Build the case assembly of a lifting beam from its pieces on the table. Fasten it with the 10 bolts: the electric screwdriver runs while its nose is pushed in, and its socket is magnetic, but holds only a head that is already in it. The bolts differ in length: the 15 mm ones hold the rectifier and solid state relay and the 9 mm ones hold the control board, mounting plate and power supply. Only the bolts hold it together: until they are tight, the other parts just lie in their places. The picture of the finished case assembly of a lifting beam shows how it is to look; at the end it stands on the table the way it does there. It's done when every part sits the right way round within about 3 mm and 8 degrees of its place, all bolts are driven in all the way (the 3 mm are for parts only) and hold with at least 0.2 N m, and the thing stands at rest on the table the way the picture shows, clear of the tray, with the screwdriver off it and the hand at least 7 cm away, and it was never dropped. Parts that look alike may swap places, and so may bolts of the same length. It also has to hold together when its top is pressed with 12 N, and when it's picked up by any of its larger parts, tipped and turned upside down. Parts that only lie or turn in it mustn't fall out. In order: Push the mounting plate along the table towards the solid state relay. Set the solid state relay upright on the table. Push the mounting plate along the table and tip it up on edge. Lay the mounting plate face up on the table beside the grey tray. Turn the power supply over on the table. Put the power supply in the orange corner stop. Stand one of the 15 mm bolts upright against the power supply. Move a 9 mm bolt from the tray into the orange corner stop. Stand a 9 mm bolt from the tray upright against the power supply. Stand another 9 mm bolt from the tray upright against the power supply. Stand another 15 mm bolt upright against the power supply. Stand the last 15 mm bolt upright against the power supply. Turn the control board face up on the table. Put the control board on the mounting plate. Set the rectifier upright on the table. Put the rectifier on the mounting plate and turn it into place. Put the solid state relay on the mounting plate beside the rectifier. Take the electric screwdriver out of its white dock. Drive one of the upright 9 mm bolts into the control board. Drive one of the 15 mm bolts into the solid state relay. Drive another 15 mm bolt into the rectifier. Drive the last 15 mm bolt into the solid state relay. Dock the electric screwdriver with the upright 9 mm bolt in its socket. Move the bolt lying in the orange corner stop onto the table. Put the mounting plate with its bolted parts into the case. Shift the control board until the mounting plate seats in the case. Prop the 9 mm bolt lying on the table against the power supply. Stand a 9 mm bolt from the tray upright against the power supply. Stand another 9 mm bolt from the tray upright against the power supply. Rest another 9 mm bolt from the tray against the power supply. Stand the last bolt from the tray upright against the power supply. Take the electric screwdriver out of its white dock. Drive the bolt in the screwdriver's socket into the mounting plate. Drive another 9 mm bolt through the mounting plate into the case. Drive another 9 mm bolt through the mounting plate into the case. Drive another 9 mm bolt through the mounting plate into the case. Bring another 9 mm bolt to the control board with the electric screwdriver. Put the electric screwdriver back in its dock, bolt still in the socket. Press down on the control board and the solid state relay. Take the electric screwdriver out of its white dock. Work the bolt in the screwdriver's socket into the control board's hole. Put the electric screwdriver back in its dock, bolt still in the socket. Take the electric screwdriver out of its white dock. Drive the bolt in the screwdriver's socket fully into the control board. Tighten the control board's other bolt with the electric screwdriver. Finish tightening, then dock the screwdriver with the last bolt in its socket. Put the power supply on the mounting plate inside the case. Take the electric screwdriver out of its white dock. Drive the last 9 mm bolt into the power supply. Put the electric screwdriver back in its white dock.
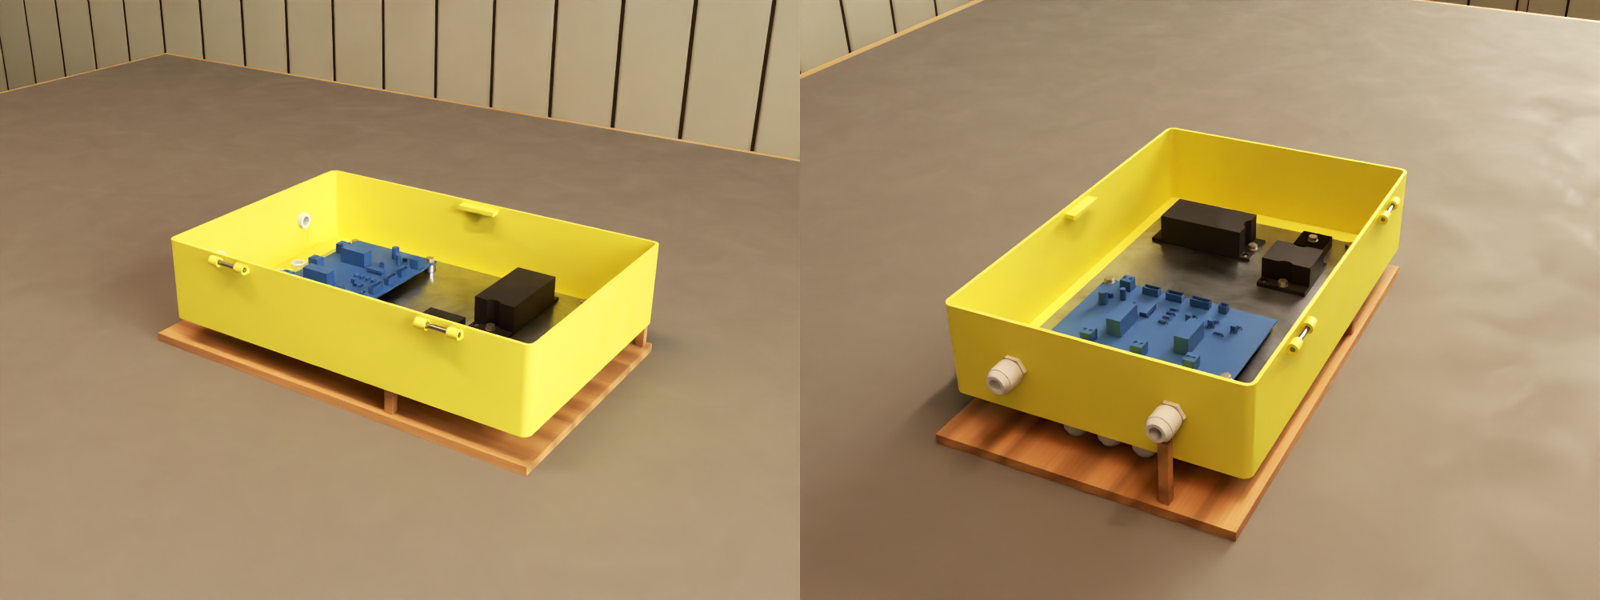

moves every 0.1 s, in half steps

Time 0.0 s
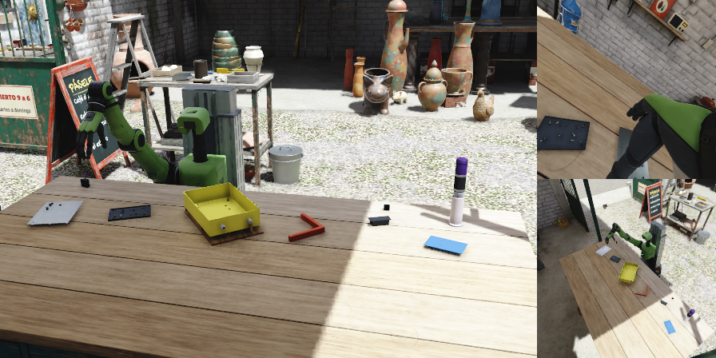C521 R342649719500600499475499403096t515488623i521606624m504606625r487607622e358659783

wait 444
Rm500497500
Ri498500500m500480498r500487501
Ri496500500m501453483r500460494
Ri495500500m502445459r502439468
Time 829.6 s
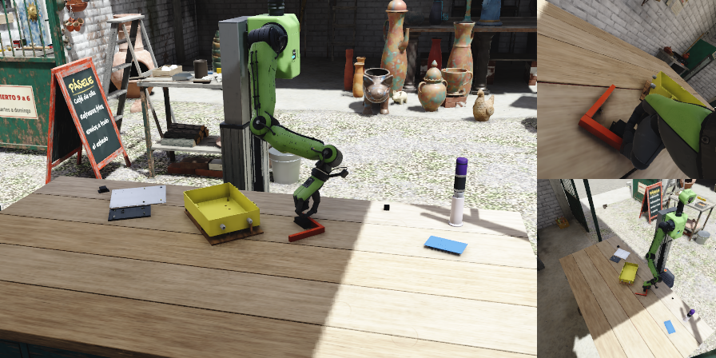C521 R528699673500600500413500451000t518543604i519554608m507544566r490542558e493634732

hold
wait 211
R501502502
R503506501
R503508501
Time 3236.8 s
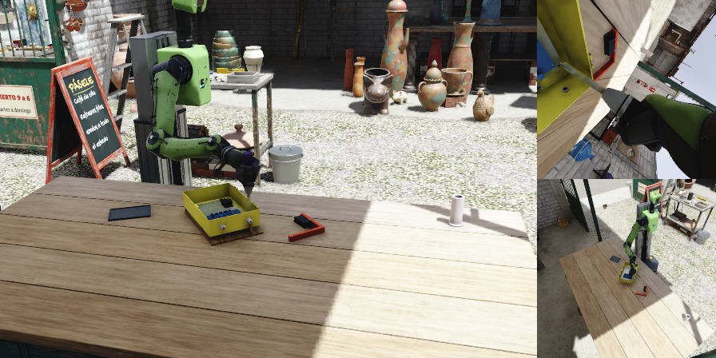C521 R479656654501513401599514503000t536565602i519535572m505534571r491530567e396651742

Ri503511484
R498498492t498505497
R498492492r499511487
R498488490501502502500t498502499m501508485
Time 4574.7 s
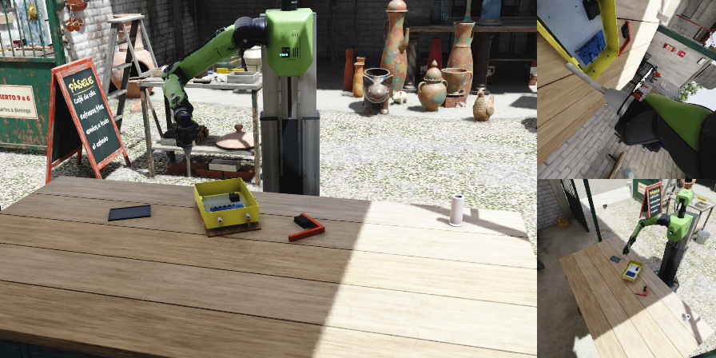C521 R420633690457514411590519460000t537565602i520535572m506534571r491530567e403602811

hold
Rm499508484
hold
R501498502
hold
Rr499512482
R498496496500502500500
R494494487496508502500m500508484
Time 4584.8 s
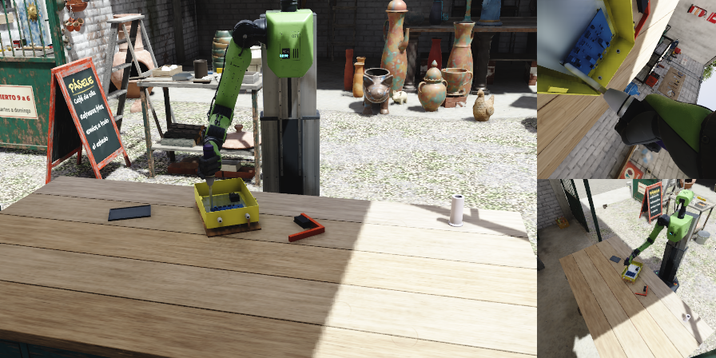C521 R436656675434514426575519437000t536565602i520535572m505534571r491530567e448641798

R497506499
R496508497
R496508497m500508484
R494508496r500512483
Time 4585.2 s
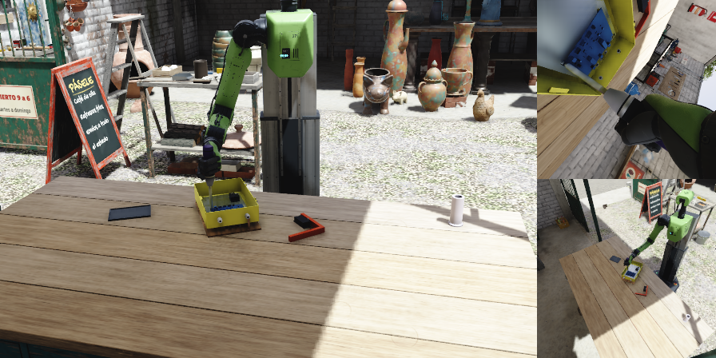C521 R435656675434515426575519436000t536565602i519535572m505534571r491530567e448641798

R494508496
R494508496500500500500
hold
Rr499512483
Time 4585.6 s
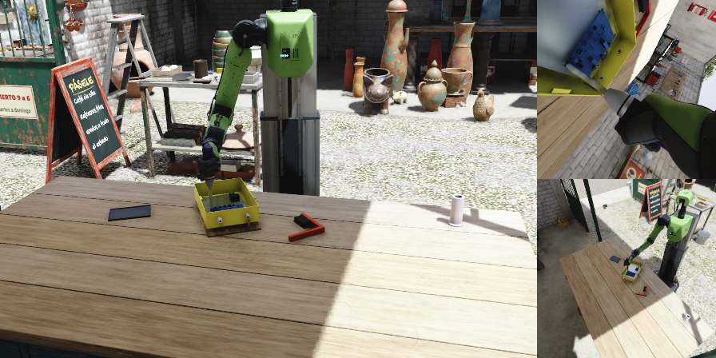C521 R435657675434515427575519436000t536565602i519535572m505534571r491530567e448641798

R496506495
hold
R495506494
R495508494
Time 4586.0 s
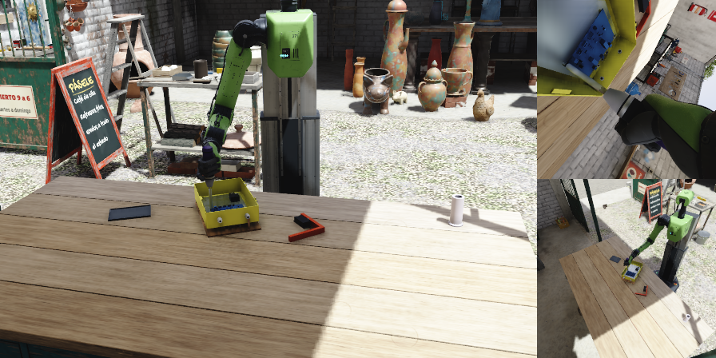C521 R435657675434515427575519436000t536565602i519535572m505534571r491530567e448641798

Rt498506496
R493508494i503510481
hold
hold
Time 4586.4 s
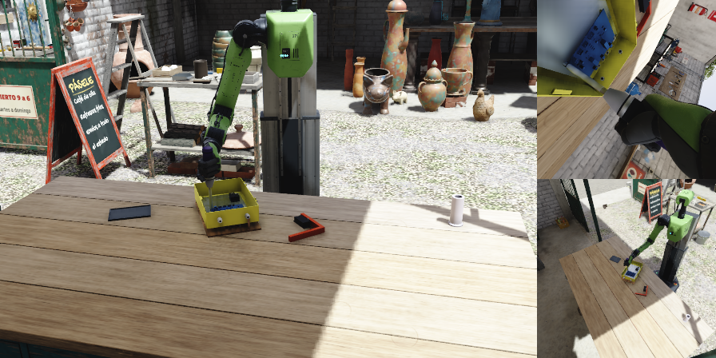C521 R435658675434515427575519436000t537565601i520535572m505534571r491530567e448641798

hold
hold
hold
hold
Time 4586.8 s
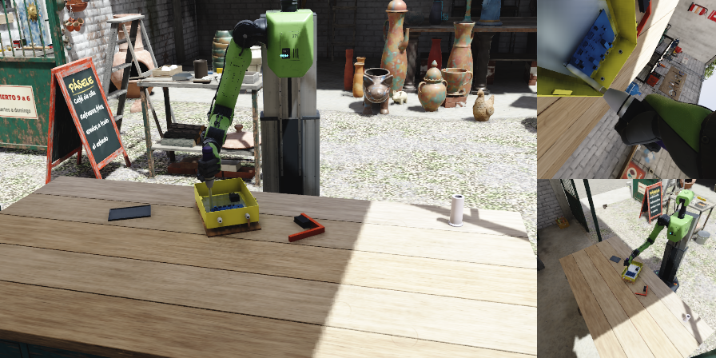C521 R435658675434515427575519436000t537565601i520535572m505534571r491530567e448641798

hold
Rt497506497
Rr498512483
hold
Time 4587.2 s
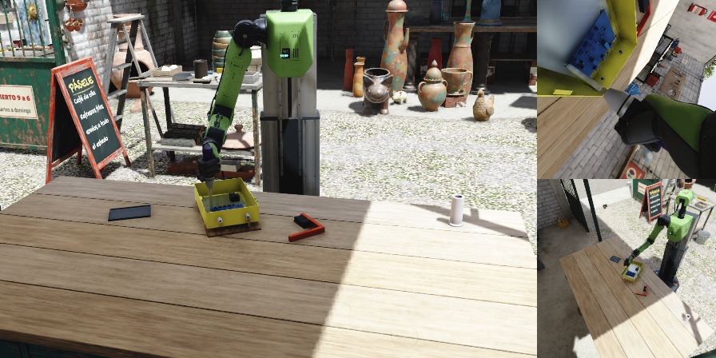C521 R435658675434515427575519436000t537565602i520535572m505534571r491530567e448641798

hold
hold
R496502495i502510482r499512483
R499498498
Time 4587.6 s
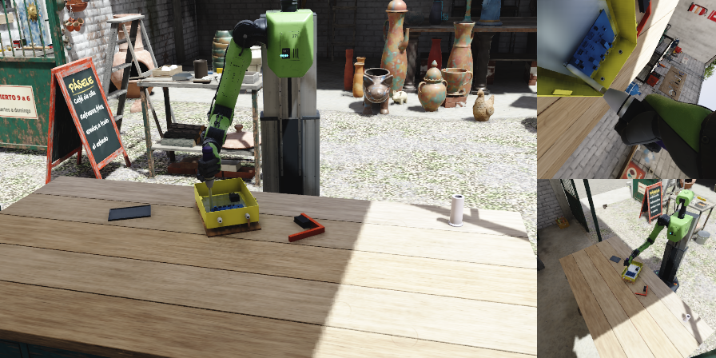C521 R435657675434515427575519436000t537565602i520535572m505534571r491530567e448641798

R502496499
R503496501
R503498501500498500500
hold
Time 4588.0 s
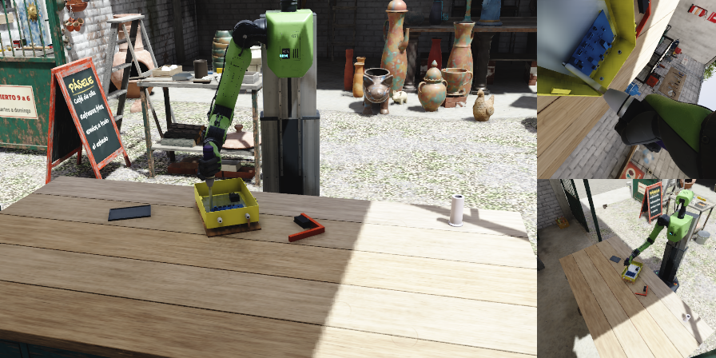C521 R435657675434515426575519437000t537565602i520535572m505534571r491530567e448641798

Rt497507496
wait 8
Rr500512483
hold
Rm501508484
R503498501r499512483
R504496503
R504494503
R504492503m500508484
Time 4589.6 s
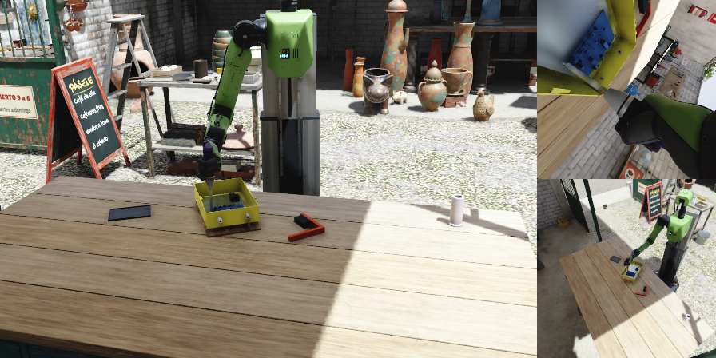C521 R435657675434514426575519437000t537565602i520535572m506534571r491530567e448641798

R504488503
R504486503
R502488504
R502486504502500499500
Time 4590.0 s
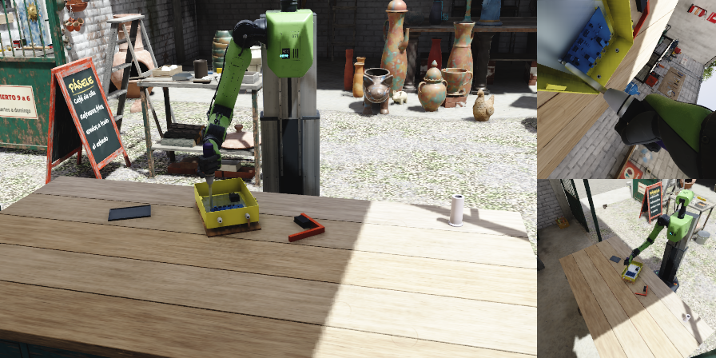C521 R435654675434514426575519437000t537565602i520535572m506534571r491530567e448641798

R504488503
R504492503
Rr498512483
hold
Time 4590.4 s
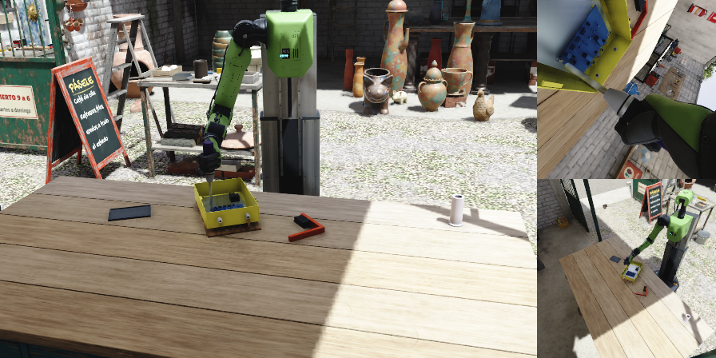C521 R435653675434514426575519437000t537565602i520535572m506534571r491530567e447641798

hold
hold
hold
Rr499512483
Rm500508484
hold
hold
hold
hold
hold
hold
hold
hold
hold
hold
hold
hold
hold
hold
hold
hold
Rt498507496
hold
hold
hold
hold
hold
hold
hold
hold
Rt497507496
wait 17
Rt496507495
Rr500512483
R502494504
R502486504t497507496
R502472504r499512483
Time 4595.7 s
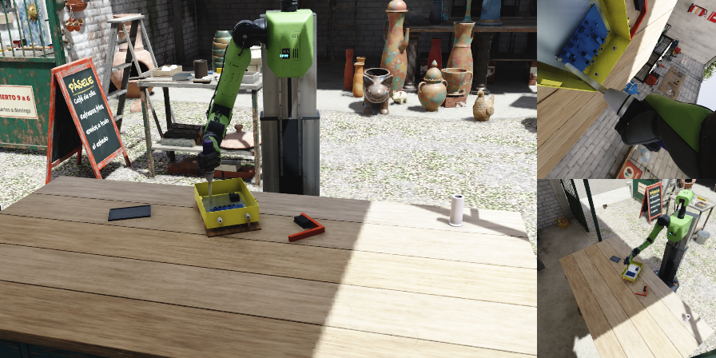C521 R435651675434514426575519436000t536566601i520535572m505534571r492530567e447641798

R502456504502502499500
R501450488502504499500
R501456455501506497500
R503472428499506498500t497507497
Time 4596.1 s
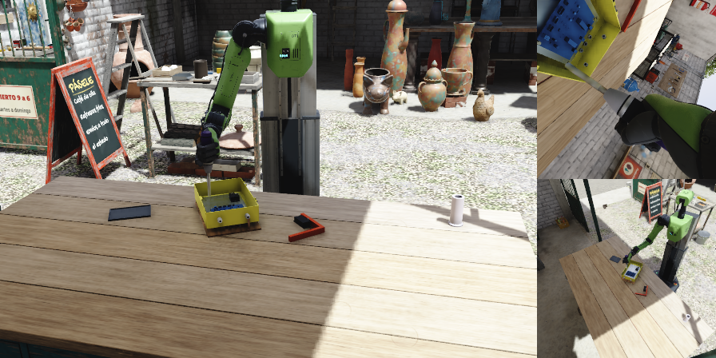C521 R435642670431514429573519434000t536566601i520535572m505534571r491530567e447640793

R508498414502504499500
R511522429
R512542459502498499500
R510550489r498512483
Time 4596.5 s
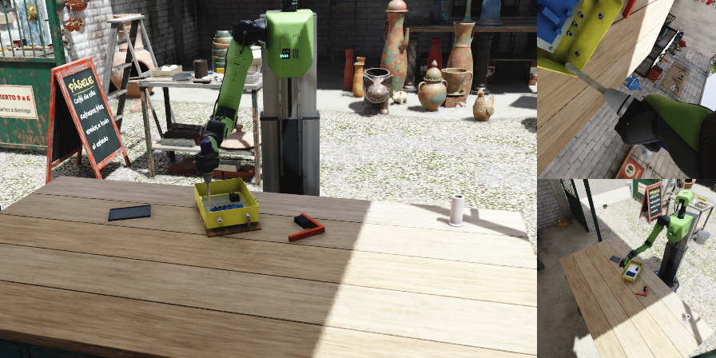C521 R436646657431514429572519433000t537565603i520535572m505534571r491530567e454639779

R507546501t497507495
R506534504
R508526503
R507516501
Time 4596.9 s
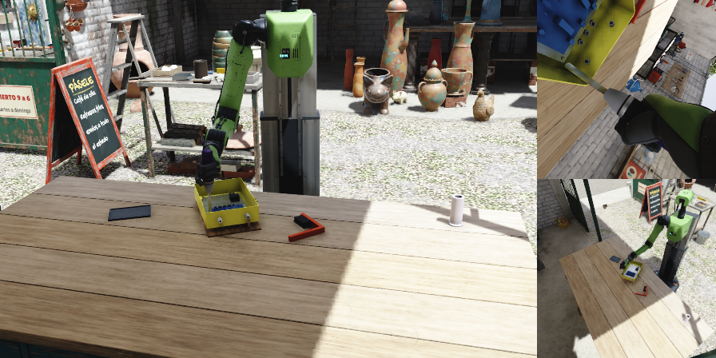C521 R436654657431514429573519434000t536565602i520535572m505534571r491530567e455640779

R505506502
hold
hold
hold
Rr499512483
hold
hold
Rt498506496
Ri501510481
hold
hold
hold
Ri502510481
Rt497506497
hold
hold
hold
hold
hold
hold
hold
hold
hold
hold
hold
Ri503510482
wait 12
Ri502510481
hold
hold
hold
Rm500508485
hold
hold
Rt498506497
hold
hold
R507502501499498498500
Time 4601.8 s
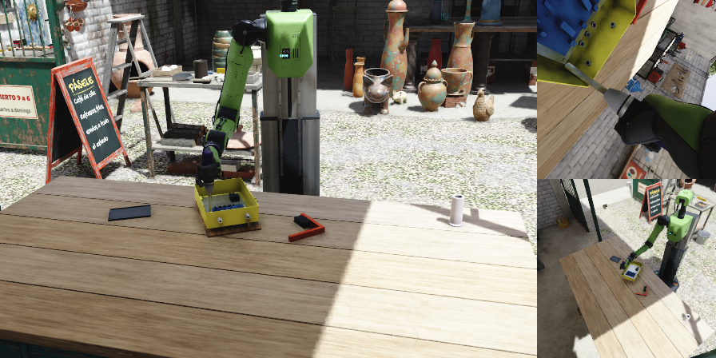C521 R437655657431514429573519434000t537565602i520535572m505534571r491530567e456640779

R511504499r500512483
Rt497506496
hold
R504502503
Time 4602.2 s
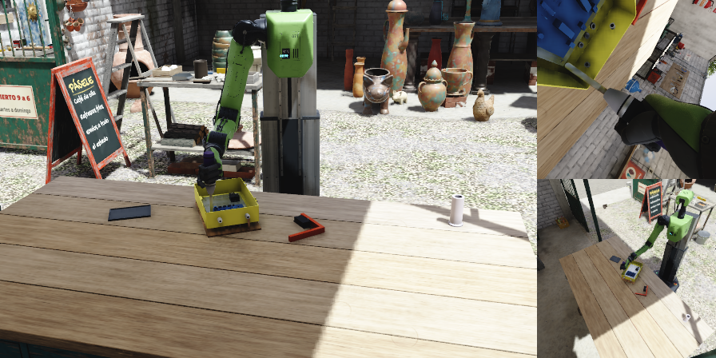C521 R438655657432514428573519434000t537565602i520535572m505534571r492530567e456640779

R504506503
R504508503r499512483
R503506501
hold
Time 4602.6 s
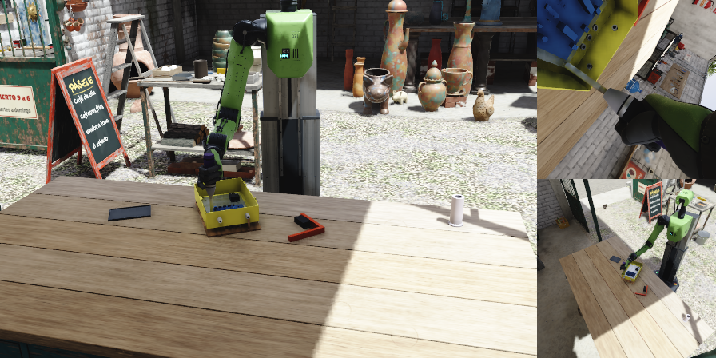C521 R438657657432514428573519434000t537565602i520535572m505534571r492530567e457640779

Ri502510482
hold
Rr498512482
hold
hold
hold
Rr499512483
hold
hold
hold
hold
hold
R504498503
hold
hold
Rt497506497
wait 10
R503502501
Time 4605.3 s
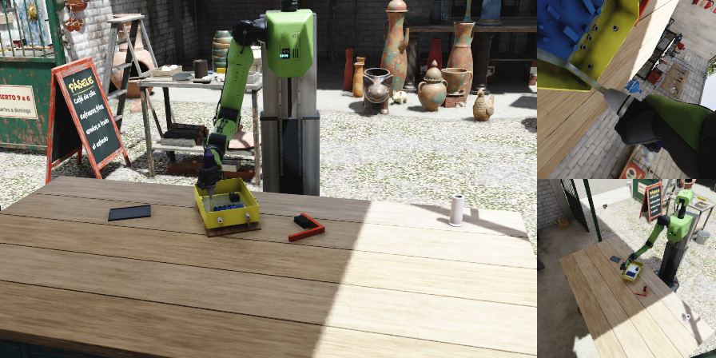C521 R438657657432514428573519434000t537565602i520535572m505534571r491530567e457640780

R501502502
R500502500
R498502501t497506496
R498502501502500499500
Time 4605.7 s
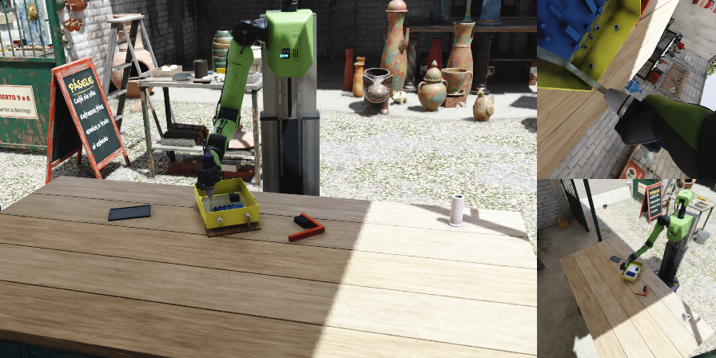C521 R437658657432514428573518434000t537565602i520535572m505534571r491530567e456640779

R498504501
R498506501
R498508501
hold
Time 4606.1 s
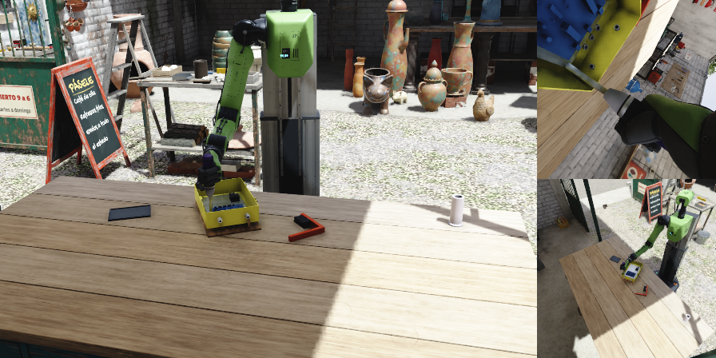C521 R437658657432515428573518434000t537565601i520535572m505534571r491530567e456640779

hold
R498506501
R498508501
hold
R497510499
Rm500508484
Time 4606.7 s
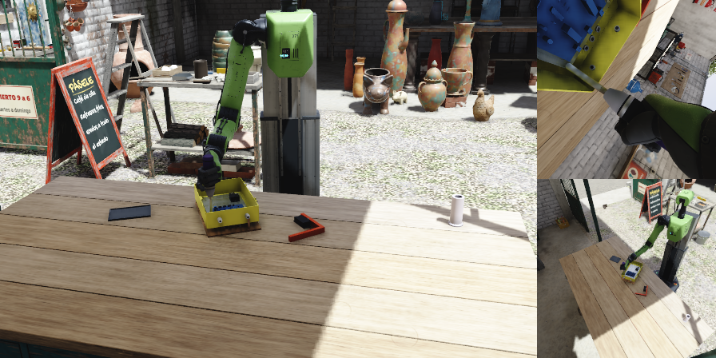C521 R437659657432515429573518434000t537565602i520535572m505534571r491530567e457640779

R495508498t497506497
R490508498
R491510500
Rr499512484
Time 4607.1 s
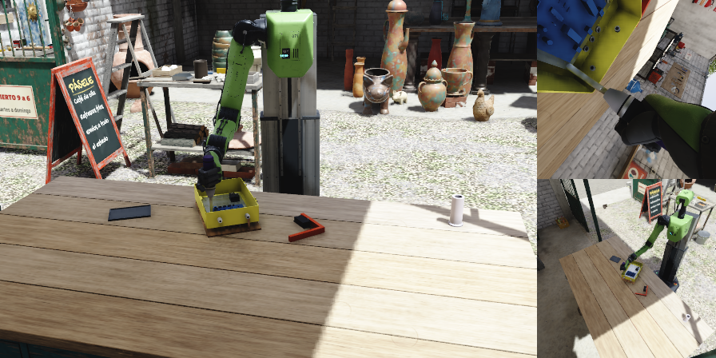C521 R437659657432515428573518434000t536565602i519535572m505534571r491530567e457640779

hold
Rm501508484
hold
hold
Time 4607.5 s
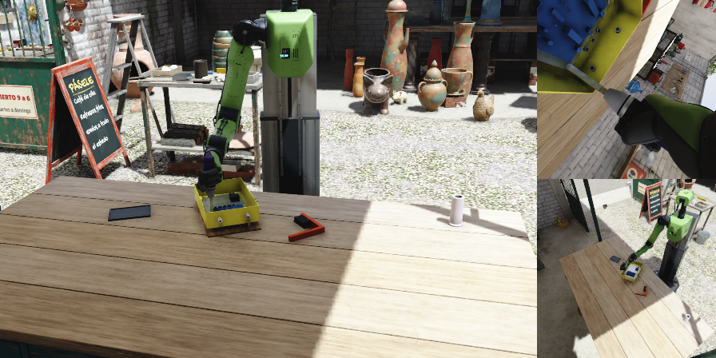C521 R437659657432514428573518434000t536565602i519535572m505534571r491530567e457640779

hold
hold
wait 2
Rr500512483
Ri503510482
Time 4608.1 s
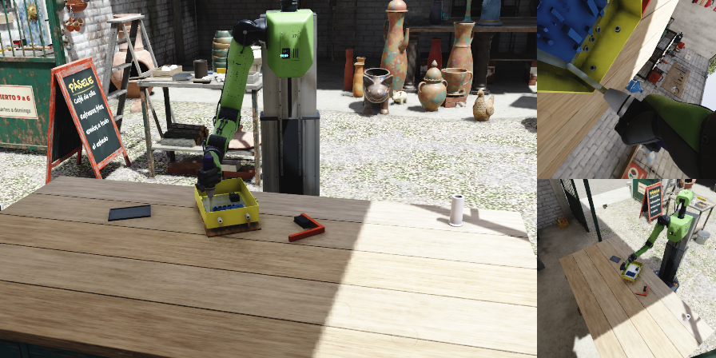C521 R437659657432515429573518434000t536565602i519535572m506534571r491530567e457640779

R497502499
R500498500r499512483
R503498501
R504498503
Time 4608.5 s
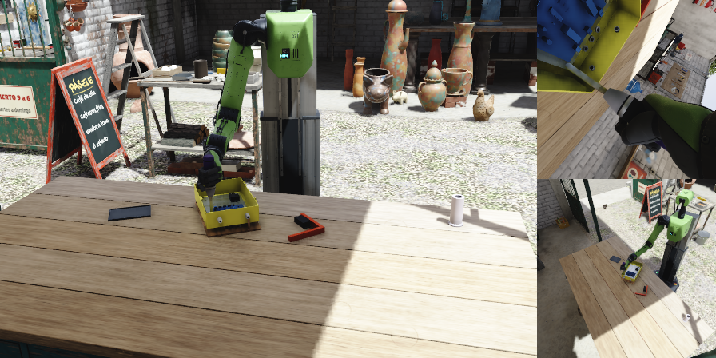C521 R437658657432515428573519434000t537565602i520535572m506534571r491530567e457640779

hold
R501498502m500508484
hold
Rt498507496
hold
hold
hold
Rr498512483
hold
hold
Ri502510481
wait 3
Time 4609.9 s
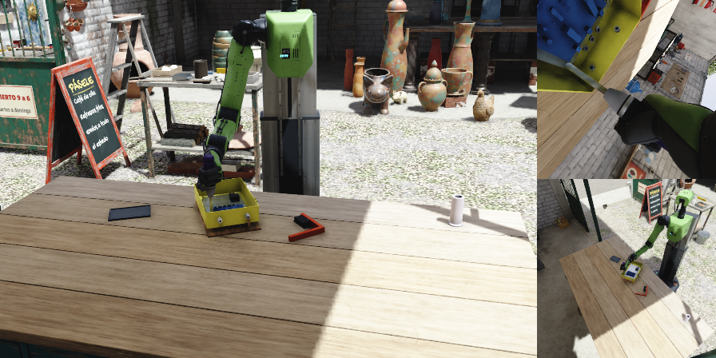C521 R437658657432514428573519434000t537565602i520535572m506534571r491530567e457640779

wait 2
R505496502t497507495
R505494502
R505492502
R505488502t497507496
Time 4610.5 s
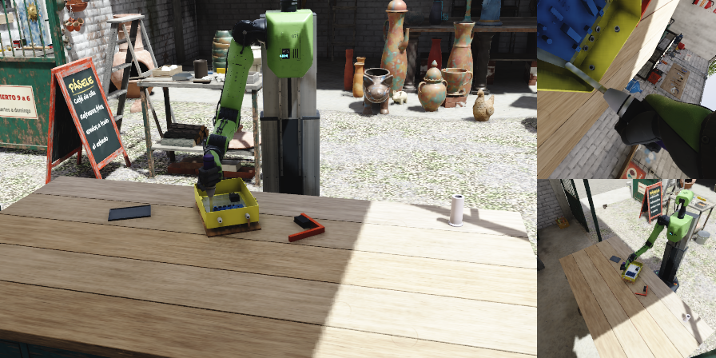C521 R437658657432514428573519434000t537566601i520535572m506534571r491530567e457640780

R505484502
R504488503m499508485
R503486501r499512483
R503488501
